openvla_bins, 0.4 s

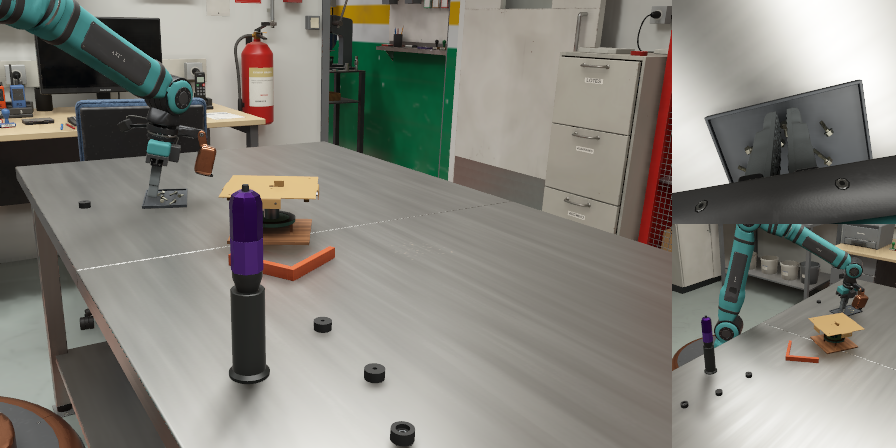R -417 -76 1511, -22 94 25, -18 -29 94, 8. Base. Camera 398, 2 -96 -29

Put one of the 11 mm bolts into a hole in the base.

128 130 129 128 128 128 0 128 128 128
